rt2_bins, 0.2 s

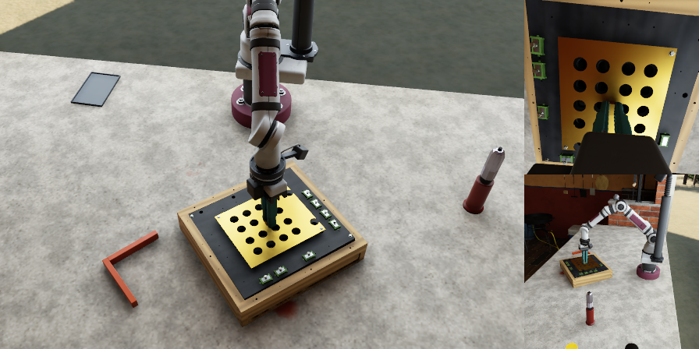R 456 86 88, 2 4 -100, -77 -64 -4, 7. Camera 1135 170 966, -67 -10 -73, -15 99 0

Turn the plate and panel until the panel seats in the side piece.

0 128 128 127 126 128 128 255
